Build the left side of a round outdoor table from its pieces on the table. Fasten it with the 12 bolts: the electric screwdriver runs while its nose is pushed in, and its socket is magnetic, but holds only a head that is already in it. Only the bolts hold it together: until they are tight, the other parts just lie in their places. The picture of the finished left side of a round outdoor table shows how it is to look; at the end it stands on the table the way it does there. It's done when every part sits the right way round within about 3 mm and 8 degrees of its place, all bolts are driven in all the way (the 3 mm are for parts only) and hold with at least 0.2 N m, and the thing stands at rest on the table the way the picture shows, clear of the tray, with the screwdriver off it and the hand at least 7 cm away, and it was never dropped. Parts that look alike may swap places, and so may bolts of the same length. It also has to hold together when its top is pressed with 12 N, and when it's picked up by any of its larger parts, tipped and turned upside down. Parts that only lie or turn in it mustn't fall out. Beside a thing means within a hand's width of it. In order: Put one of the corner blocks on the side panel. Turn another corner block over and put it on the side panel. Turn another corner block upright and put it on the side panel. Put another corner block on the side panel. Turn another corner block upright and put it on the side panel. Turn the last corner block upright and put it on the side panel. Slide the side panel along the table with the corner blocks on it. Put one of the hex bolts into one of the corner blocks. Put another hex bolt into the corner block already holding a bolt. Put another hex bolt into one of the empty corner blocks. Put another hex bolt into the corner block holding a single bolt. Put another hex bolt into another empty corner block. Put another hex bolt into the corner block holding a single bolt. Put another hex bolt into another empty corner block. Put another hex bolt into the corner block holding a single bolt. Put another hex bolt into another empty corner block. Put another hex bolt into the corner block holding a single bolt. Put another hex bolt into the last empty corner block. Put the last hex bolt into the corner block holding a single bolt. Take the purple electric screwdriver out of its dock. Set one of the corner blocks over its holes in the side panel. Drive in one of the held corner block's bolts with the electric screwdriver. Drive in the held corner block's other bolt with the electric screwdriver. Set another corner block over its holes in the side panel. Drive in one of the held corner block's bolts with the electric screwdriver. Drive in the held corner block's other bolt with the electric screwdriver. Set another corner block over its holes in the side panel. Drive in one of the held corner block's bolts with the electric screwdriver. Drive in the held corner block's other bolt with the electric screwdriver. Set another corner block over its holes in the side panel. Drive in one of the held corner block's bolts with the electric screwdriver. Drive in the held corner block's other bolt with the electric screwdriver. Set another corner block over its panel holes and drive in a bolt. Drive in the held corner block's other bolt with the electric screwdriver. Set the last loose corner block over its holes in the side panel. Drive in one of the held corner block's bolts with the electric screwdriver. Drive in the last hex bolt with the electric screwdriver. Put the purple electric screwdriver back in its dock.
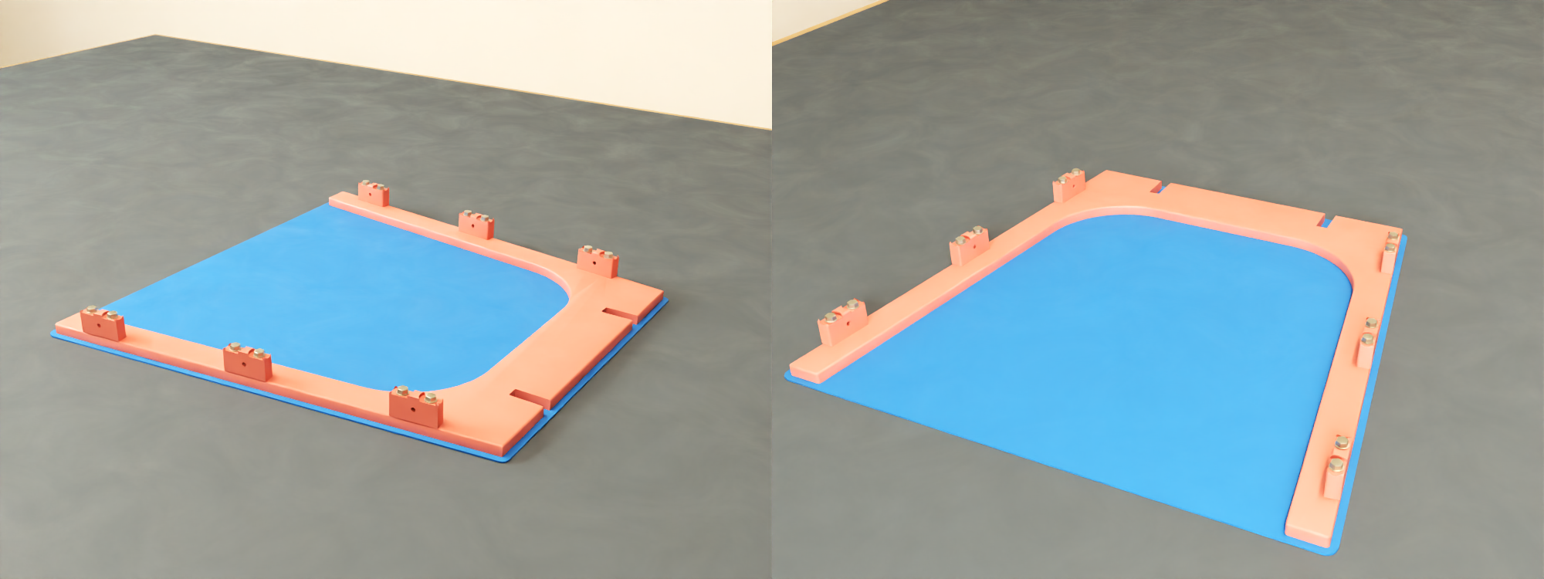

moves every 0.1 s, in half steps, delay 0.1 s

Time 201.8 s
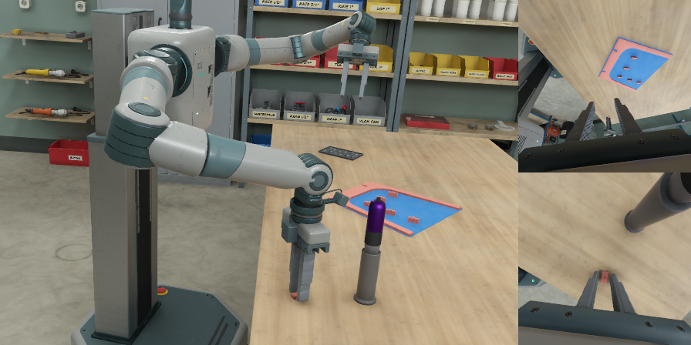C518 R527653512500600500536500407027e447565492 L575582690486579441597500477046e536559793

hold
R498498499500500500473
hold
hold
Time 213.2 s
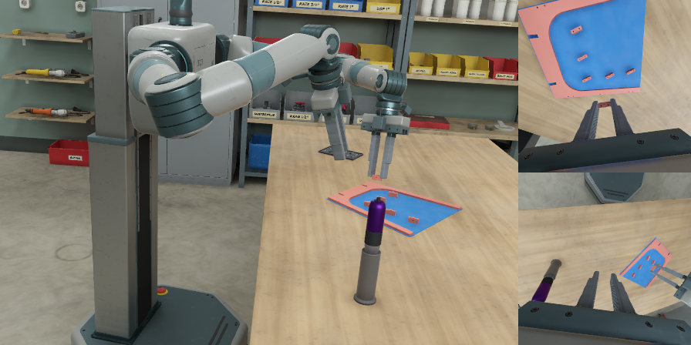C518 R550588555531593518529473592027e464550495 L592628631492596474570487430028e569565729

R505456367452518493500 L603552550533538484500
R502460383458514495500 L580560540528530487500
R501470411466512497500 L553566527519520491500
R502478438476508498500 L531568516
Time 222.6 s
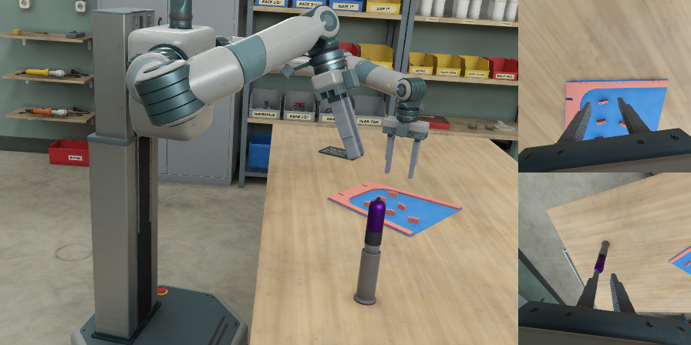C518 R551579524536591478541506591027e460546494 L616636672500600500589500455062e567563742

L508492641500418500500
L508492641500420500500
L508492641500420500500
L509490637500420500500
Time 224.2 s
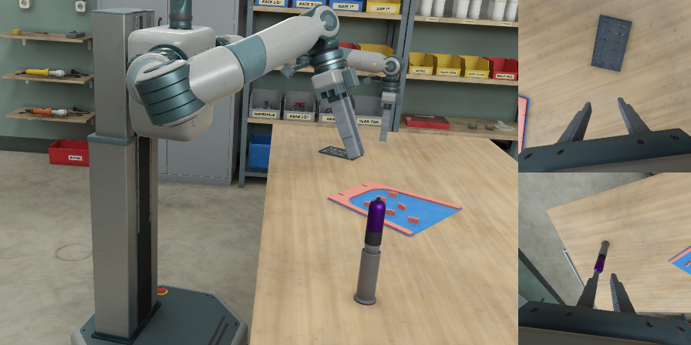C518 R551579525536590478541506591027e460546495 L622632759500600499521501598062e541561789

hold
hold
hold
hold
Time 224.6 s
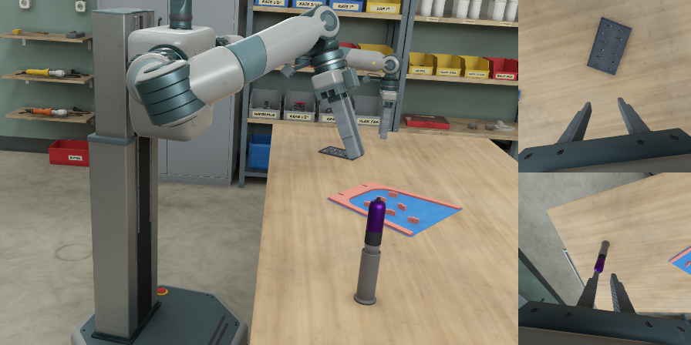C518 R551579525536590478541506591027e460546495 L622631764500600500513500599062e540561790

hold
B500500498
B500500490
L498498499 B500500477
B500500462
B500500449
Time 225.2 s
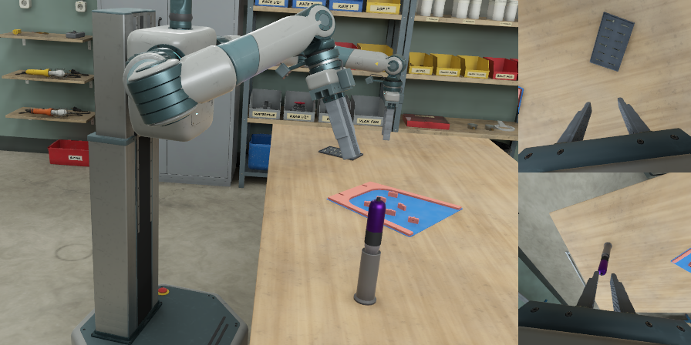C518 R547579521535590476544506590027e455546494 L626631758500600500516500599062e544561786

B500500439
B500500432
B500500428
B500500427
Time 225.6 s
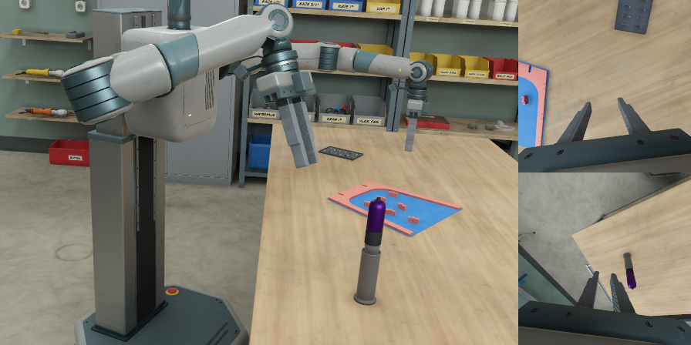C518 R520579503531591471559506581027e425546492 L640631722500600500533500594062e564561764

B500500430
B500500436
B501500444
B501500455
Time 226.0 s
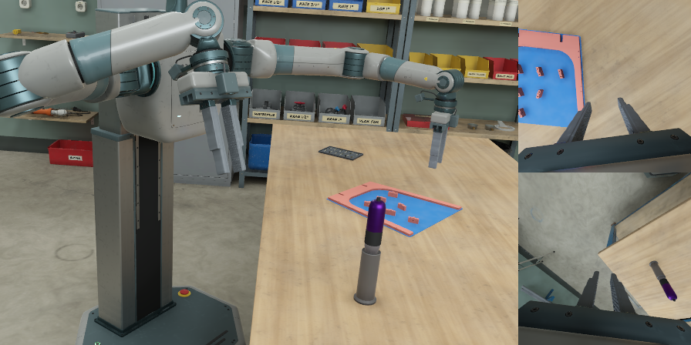C518 R486579488524590465574506567027e390546497 L648631677500600500552500585062e583561735

B500499469
B500499484
hold
hold
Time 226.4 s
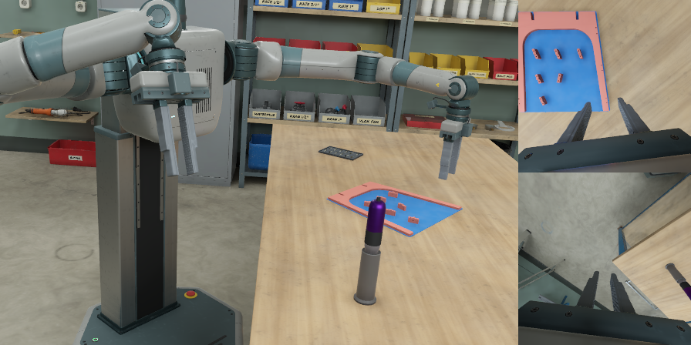C518 R468579483521590463581506559027e374546502 L648631655500600500560499580062e590561719

hold
hold
hold
hold
hold
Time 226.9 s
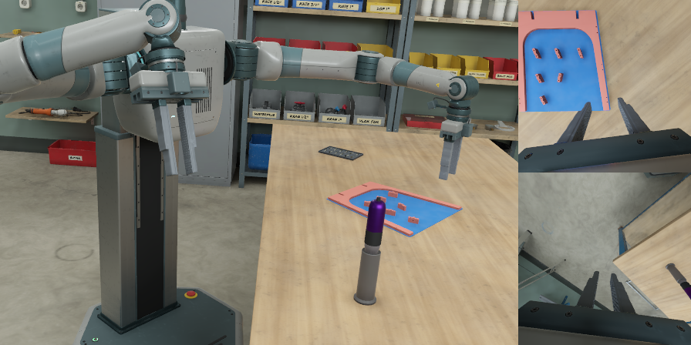C518 R468579483520590463581506559027e374546502 L649631655501600500560500580062e590561719

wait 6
L498500501
L498506501
L498518501
L500534500
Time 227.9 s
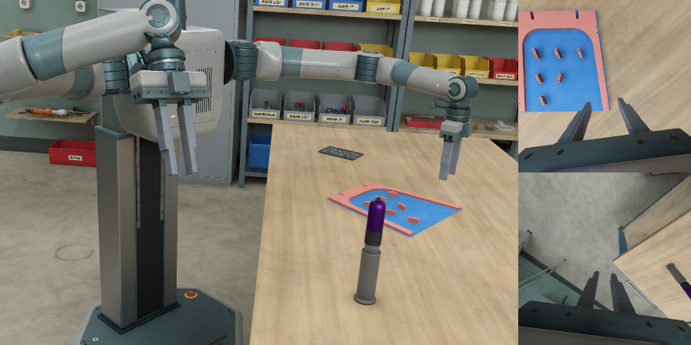C518 R468579483520590463581506559027e374546502 L649632656501600500560500580062e590561719

L500548500
L498556499
L496556499
L496544499
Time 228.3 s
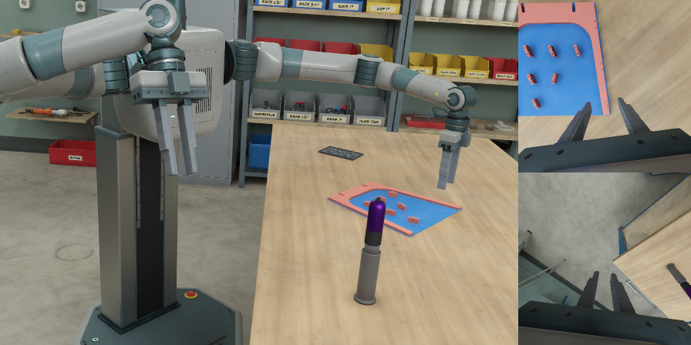C518 R468579483520590463581506559027e374546502 L649640656500600500560500580062e590564718

L498532501
L498518501
L498508501
hold
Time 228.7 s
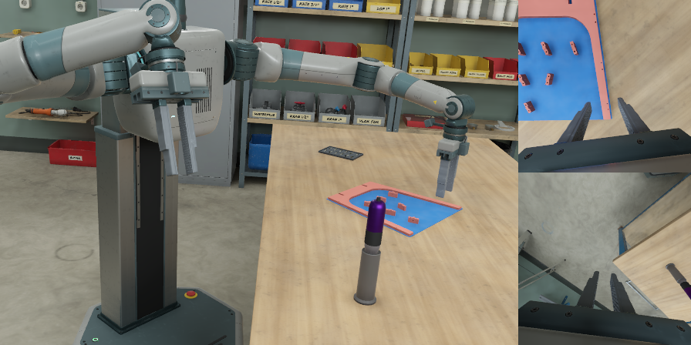C518 R468579483520590463581506559027e374546502 L648646655500600500560500580062e590566718

hold
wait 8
L498498501500500500474
L498502501
L498510501
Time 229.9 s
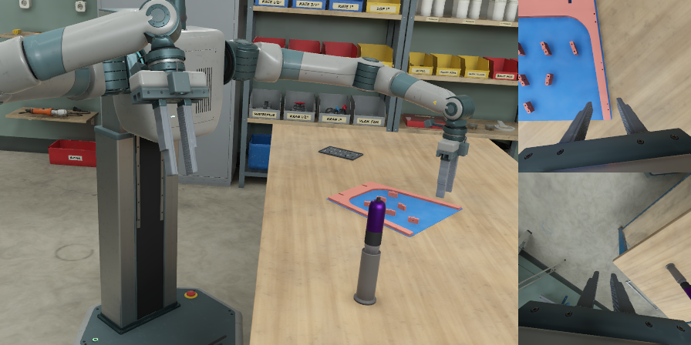C518 R468579483520590463581506559027e374546502 L648646655500600500560500580041e590567718

L498518501
L498526501
L498530501
L499530502
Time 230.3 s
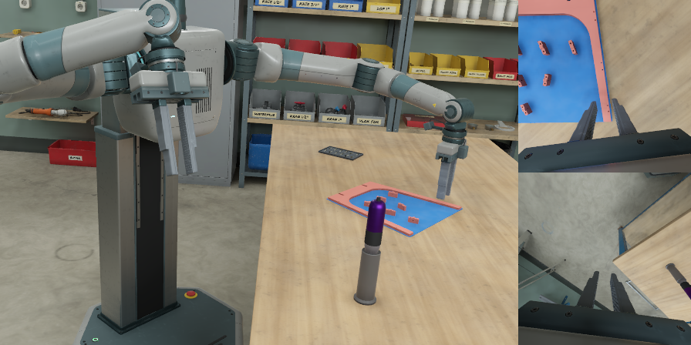C518 R468579483520590463581506559027e374546502 L648648656500600500560500580036e590568718

L498524501
L498516501
L498508499
hold
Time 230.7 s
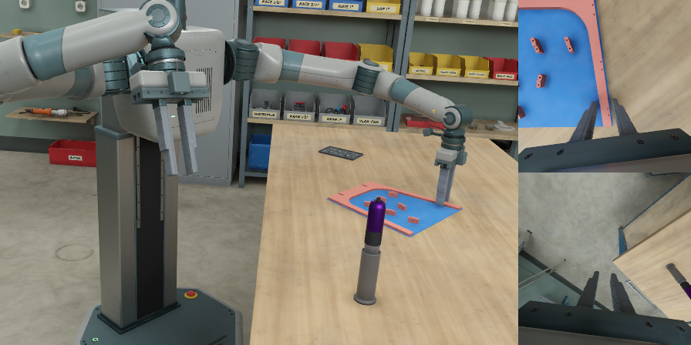C518 R468579483520590463581506559027e374546502 L648653656500600500560500580036e590570717

hold
L498498501500500500464
hold
L498498501
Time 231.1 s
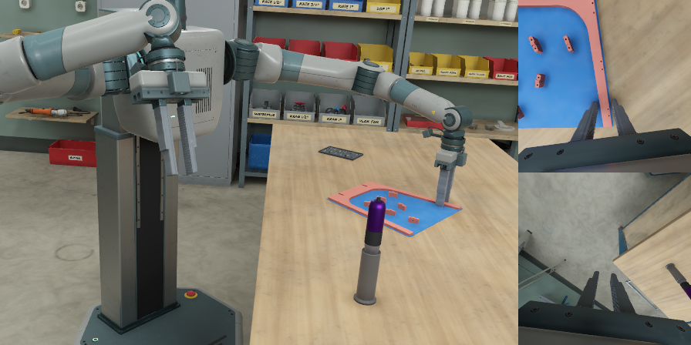C518 R468579483520590463581506559027e374546502 L648654655500600500560500580020e590570717

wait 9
L496498501
L491498502
L487498503
L479498503
L470498504
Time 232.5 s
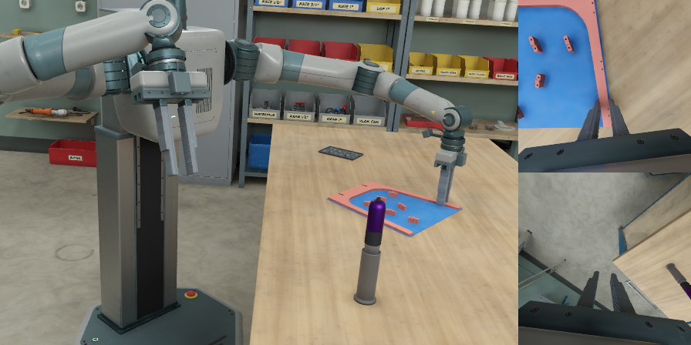C518 R469579483520591463581506559027e374546502 L648654655501600500560499580020e590570717

L458498503
L447498505
L441498505
L438498506
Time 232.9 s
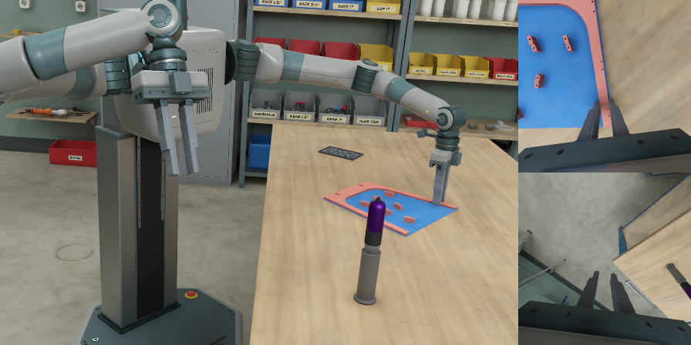C518 R469579483520591463581506559027e374546502 L644654656503600500560499580020e589569721

L436498506500502506500
L436498506
L436498506
L436498506
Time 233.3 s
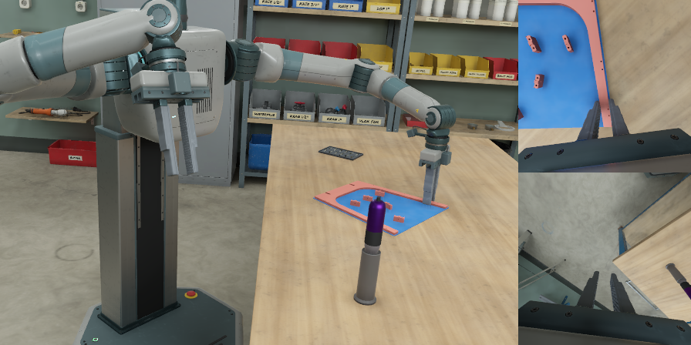C518 R469579483520591463581506559027e374546502 L637654656503600500560499580020e587569726

L436498506
L434498505
L434498505
L435498503
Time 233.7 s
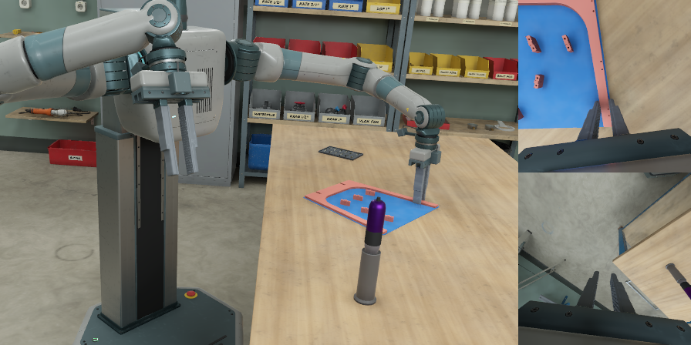C518 R469579483520591463581506559027e374546502 L630654657503600499560499580020e586569730

L437498504
L441498503
L445498504
L453498504
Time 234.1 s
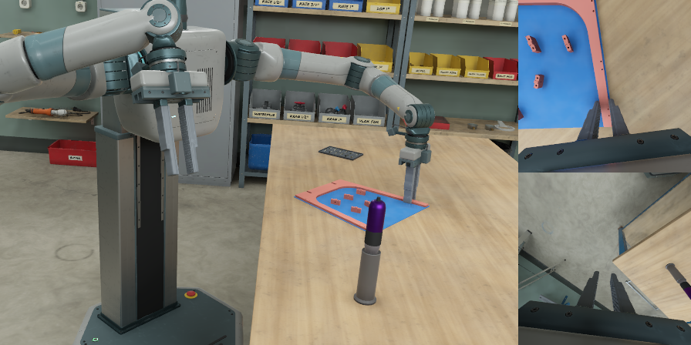C518 R469579483520591463581506559027e374546502 L623654657503600499560499580020e584568734

L460498504
L467498501
hold
L479498501
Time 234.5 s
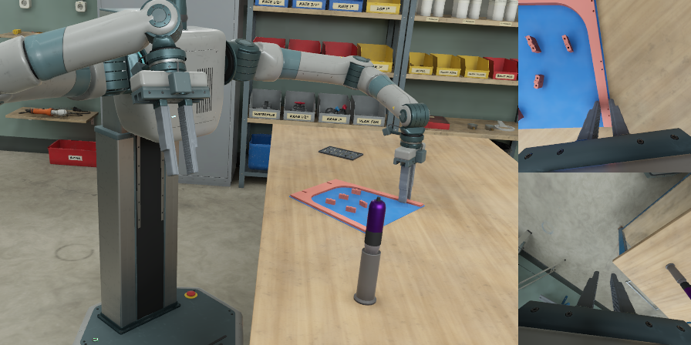C518 R469579483520591463581506559027e374546502 L619654657503600499560499580020e584568735

L485498502
L487498501
hold
hold
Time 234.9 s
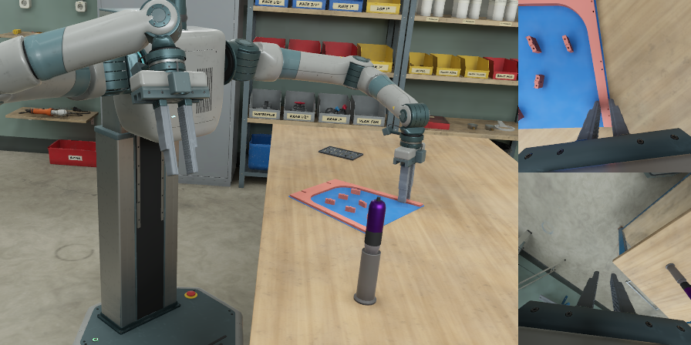C518 R468579483520590463581506559027e374546502 L619654657503600499560499580020e584568735

L489498501500500506521
hold
hold
hold
